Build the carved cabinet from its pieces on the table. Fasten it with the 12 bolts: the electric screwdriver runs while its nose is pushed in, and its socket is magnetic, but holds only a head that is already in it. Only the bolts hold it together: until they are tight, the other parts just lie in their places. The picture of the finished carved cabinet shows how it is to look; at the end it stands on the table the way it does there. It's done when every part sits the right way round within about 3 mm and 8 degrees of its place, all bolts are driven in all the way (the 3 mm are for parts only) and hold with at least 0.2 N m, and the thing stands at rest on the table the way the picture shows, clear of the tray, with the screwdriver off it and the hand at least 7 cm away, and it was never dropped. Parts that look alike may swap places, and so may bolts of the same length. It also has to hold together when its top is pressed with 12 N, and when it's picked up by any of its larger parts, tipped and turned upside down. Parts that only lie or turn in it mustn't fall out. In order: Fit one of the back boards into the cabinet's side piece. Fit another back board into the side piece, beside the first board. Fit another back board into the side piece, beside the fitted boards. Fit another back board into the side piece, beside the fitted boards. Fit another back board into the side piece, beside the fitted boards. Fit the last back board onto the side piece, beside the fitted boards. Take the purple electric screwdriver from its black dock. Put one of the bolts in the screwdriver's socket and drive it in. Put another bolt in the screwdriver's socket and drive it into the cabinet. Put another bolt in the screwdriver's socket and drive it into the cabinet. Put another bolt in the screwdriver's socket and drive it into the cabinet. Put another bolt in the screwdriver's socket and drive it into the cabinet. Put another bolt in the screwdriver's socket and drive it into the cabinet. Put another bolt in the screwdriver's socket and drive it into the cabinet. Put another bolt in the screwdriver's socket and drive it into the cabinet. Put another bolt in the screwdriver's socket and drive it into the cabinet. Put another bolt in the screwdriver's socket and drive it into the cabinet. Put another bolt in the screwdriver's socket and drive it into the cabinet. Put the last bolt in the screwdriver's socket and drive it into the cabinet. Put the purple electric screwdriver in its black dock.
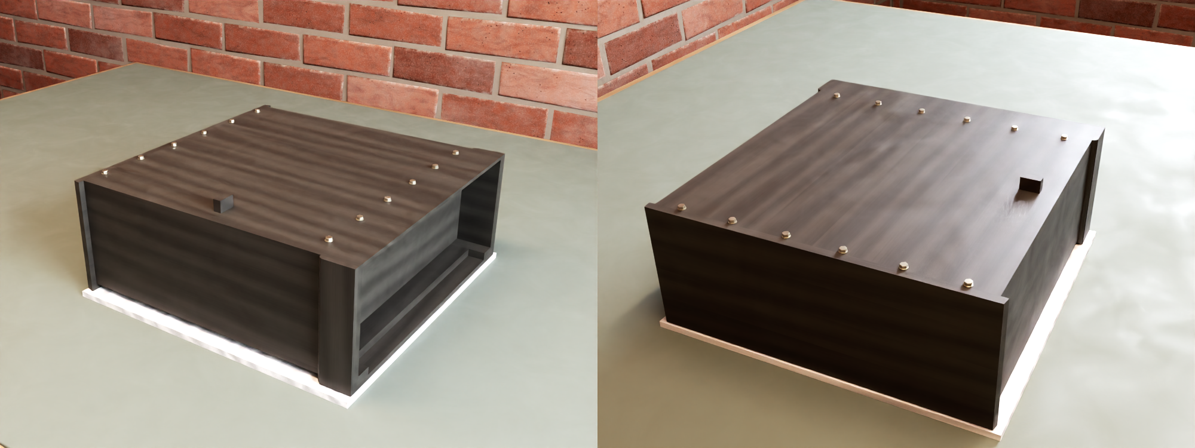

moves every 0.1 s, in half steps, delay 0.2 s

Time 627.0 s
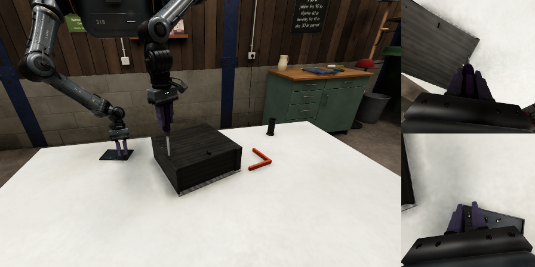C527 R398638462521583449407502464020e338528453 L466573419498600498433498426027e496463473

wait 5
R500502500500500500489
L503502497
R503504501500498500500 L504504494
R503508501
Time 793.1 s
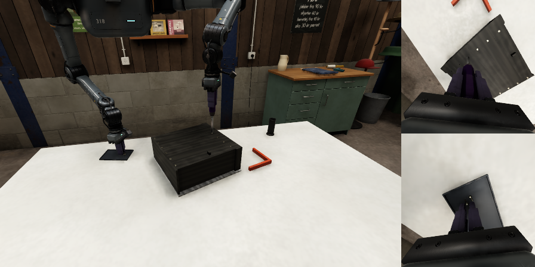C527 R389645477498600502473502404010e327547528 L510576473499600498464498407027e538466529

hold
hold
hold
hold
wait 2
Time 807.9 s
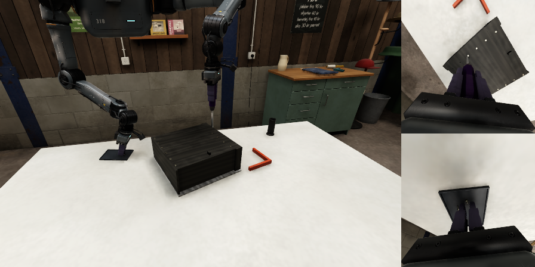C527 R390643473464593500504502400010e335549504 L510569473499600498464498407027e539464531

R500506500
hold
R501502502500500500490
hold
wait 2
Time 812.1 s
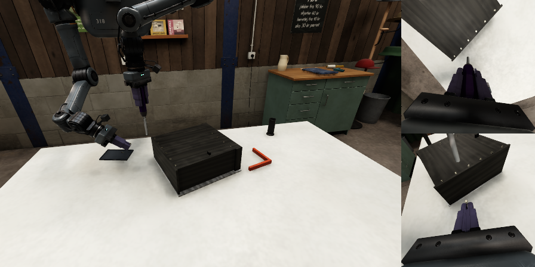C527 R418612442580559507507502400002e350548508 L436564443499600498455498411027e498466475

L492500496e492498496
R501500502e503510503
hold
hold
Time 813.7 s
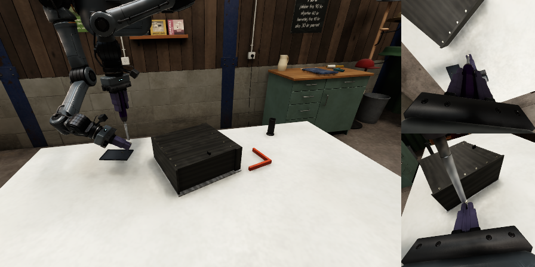C527 R420610439583555507507502400002e350547502 L419567438499600498455497411027e480469467

hold
hold
hold
hold
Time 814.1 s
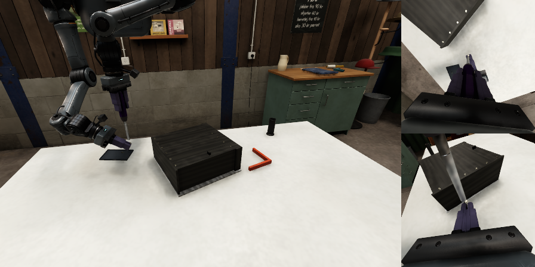C527 R420610439583555507507502400002e350548502 L419566438499600498455497411027e480469467

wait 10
L501502497
L503508497500502500500
L503508497
L506506498500502500500
L506506498
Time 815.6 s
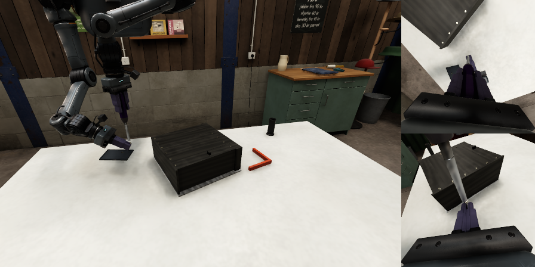C527 R420610439583555507507502400002e350548502 L419568438499600498454498411027e480470467

L504506499500502500500
hold
L500502500
L500504500
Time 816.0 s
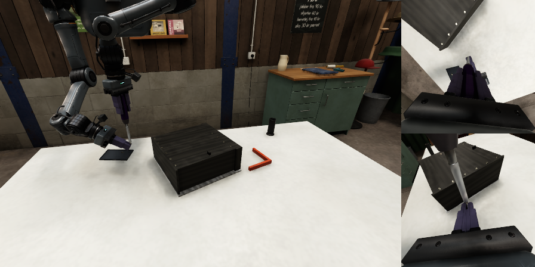C527 R420610439583555507507502400002e350548502 L420569438499600498453498412027e481471467

L500504500
hold
L500500500
hold
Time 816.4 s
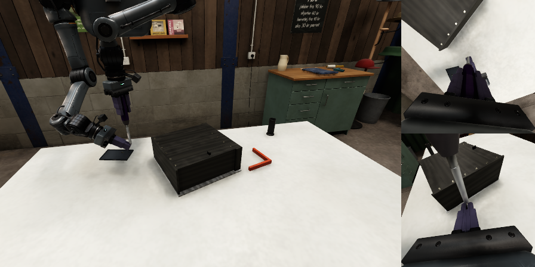C527 R420610439583555507507502400002e350548502 L420570438499600498453497412027e481471467

hold
R500498500
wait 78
R500500500500500500514
R500500500500500500509
hold
hold
hold
hold
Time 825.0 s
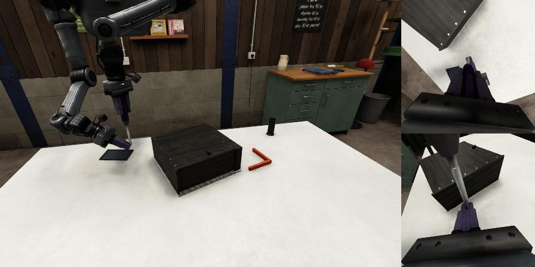C527 R420610439583555507507502400002e350548502 L420570438499600498453498412027e481471467

hold
L500488500
L502478499
L509476503
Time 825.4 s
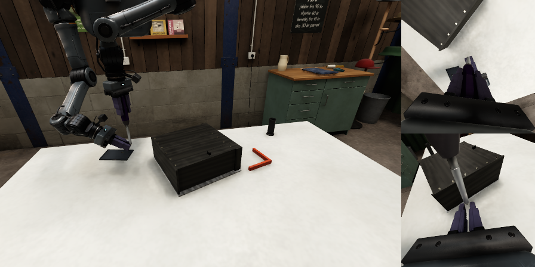C527 R420610439583555507507502400011e350548502 L420570438499600498453498412027e481471467

L520482510
R495506510501500502500 L538488521e540484514
R485514526501500504500e494504527 L556494530
R474524544501502515500 L572500540
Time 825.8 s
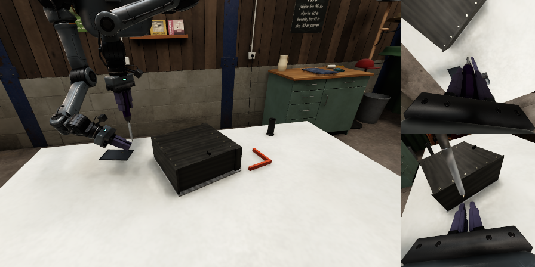C527 R420610439583555507507502400011e350548502 L424566439499600497453497412027e484469468

R464534558500504527509 L582502547e578492540
R458540566500504534500 L587498548
R453544570500504538500 L584498546
R449546571499504542500 L583500549
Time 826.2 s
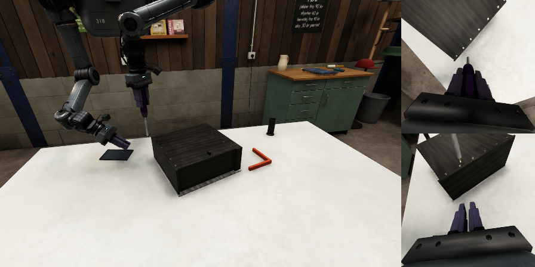C527 R413617450574567506505503400011e349548513 L440566449499600497453497412027e499467475

R448546574499506542500 L585500548e572490565
R449546571498506540500 L587498548
R451546569498504540500e432482562 L587498548
R461544561499504530500 L584500546
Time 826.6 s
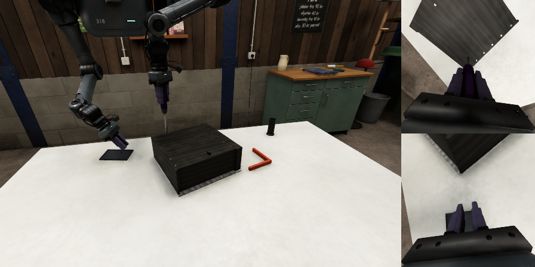C527 R402627466550586503501503400020e344546534 L459566460499600497453497412027e516465488

R469542548499502517500 L584504546
R483536526499502509500 L586504546e548494590
R494528508e489502493 L586502546
R500514500 L584500546
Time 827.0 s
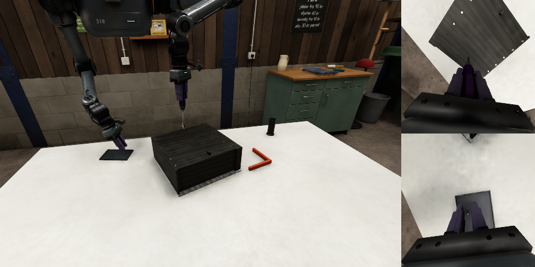C527 R393637478533595502498503400020e332542544 L478567471499600498453497412027e530464507

L581504543
R499504498 L572516542
L556518530
L533522517
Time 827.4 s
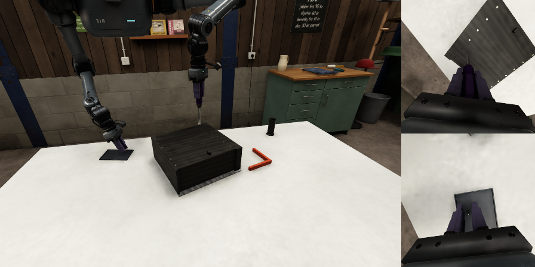C527 R393640478532595501498502400020e331543543 L497568481499600498453497412027e538463528

R499498498 L513524506
L503516501
hold
hold
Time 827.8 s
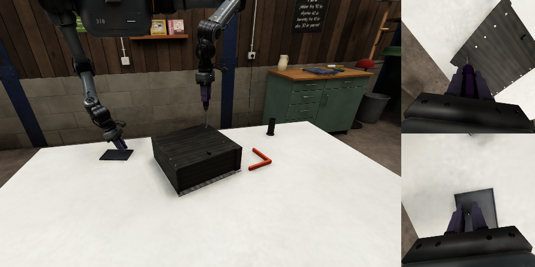C527 R393640478532595501498502400020e331543543 L503573484499600498453498412027e539466536

hold
hold
hold
hold
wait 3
